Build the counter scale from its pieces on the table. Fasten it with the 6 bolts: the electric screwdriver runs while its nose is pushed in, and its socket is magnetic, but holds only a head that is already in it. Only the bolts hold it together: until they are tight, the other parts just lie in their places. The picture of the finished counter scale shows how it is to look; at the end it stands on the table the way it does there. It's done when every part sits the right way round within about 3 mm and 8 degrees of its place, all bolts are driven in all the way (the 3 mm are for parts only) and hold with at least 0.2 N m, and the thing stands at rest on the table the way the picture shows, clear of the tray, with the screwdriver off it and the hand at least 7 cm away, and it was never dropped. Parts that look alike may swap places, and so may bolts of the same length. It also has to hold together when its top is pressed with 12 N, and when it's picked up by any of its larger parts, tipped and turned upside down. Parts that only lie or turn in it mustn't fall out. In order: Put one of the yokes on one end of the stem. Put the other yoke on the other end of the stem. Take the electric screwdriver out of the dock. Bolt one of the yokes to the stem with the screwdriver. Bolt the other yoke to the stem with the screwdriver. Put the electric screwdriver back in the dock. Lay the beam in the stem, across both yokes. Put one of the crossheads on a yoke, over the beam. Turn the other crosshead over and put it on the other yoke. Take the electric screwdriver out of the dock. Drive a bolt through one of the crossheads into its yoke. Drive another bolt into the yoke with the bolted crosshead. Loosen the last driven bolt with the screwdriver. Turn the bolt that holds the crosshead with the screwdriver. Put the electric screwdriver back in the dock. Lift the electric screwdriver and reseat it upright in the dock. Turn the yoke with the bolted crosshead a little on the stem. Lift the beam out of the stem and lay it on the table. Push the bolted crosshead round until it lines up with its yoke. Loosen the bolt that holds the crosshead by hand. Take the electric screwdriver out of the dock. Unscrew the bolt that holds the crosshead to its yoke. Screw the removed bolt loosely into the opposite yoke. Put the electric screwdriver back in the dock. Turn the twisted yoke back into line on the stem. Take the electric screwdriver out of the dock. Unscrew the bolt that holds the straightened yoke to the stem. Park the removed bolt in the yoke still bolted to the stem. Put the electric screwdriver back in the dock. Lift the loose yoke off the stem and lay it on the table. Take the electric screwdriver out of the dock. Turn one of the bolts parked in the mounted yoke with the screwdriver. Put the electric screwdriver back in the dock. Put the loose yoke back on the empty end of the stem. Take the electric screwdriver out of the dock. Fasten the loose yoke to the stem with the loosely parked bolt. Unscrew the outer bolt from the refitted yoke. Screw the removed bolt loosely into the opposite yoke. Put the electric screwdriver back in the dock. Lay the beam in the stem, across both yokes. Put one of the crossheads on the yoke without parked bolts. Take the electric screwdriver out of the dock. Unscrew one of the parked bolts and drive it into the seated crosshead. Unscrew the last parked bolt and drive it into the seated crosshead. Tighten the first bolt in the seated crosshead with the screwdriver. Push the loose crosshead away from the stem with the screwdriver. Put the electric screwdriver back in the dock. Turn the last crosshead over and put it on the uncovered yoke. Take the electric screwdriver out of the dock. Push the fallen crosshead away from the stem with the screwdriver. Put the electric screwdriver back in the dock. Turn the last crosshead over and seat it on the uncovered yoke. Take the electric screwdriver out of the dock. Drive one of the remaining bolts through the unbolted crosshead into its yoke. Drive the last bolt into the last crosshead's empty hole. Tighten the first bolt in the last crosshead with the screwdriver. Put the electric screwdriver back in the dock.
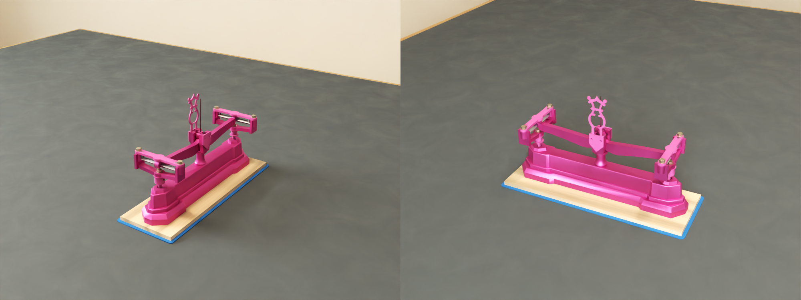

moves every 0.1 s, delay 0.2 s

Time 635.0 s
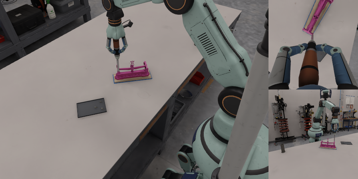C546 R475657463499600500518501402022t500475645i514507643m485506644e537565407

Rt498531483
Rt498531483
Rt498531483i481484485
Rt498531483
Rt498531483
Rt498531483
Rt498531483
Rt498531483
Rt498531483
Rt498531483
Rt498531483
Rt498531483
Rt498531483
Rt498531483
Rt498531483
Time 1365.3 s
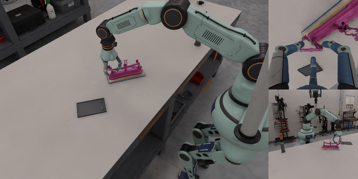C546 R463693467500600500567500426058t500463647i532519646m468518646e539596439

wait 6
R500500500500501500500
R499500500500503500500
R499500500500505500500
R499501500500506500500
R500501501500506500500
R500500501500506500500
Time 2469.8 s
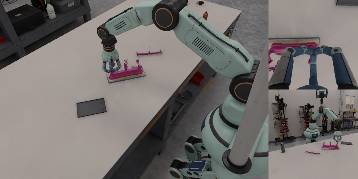C546 R465693465500600500403500525000t500493634i507504634m493505634e530589424

hold
hold
hold
hold
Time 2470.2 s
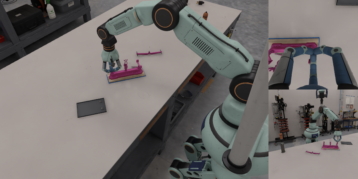C546 R465693465500600500403500525000t500493634i507504634m493505634e530589424

hold
hold
hold
hold
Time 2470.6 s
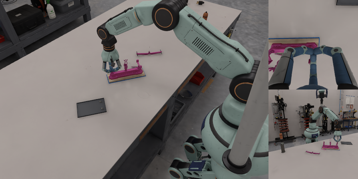C546 R465693465500600500403500525000t500493634i507504634m493505634e530589424

hold
hold
Rm524485473
hold
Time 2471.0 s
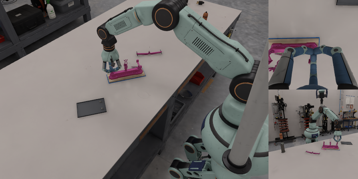C546 R465693465500600500403500525000t500493633i507503634m494505633e530589424

Ri474487472
hold
hold
hold
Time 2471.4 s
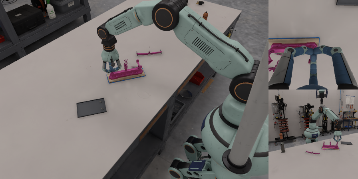C546 R465693465500600500403500525000t500493633i507503634m494505633e530589424

hold
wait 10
Ri474488472
hold
hold
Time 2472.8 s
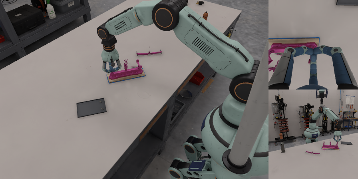C546 R465693465500600500403500525000t500493633i507503634m493505633e530589424

Rm523484473
hold
hold
hold
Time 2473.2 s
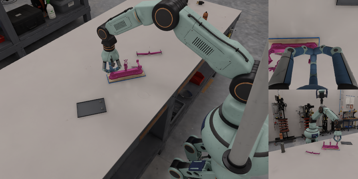C546 R465693465500600500403500525000t500493633i507504634m493505633e530589424

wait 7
Rt500511492i485493488m513491488
Rt500499500i499500500m501500500
Rt500498500i502501500m498501500
Rt500496500i504502500m496502500
